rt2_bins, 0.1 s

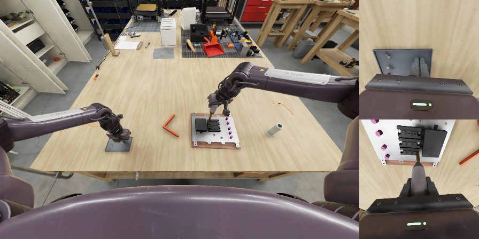R 594 -199 185, 37 5 -93, -13 99 1, 36. L 447 340 15, -1 0 -100, -9 -100 0, 3. Base. Head 0 55. Camera 129 0 710, 57 0 -82, 0 -100 0

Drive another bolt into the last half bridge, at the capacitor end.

0 128 129 128 128 128 128 255 128 128 128 128 128 128 255 128 128 128 128 128
